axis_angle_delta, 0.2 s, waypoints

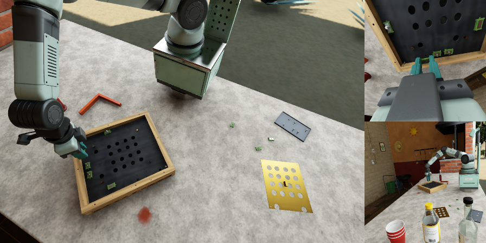R 544 -144 93, 0 -1 -100, 61 79 0, 22. Camera 604 231 644, -51 -19 -84, -44 89 6

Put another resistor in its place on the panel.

position: 0.0 0.0 -1.0; rotation: -0.68 -0.73 -0.04 0.1; gripper: 1.7
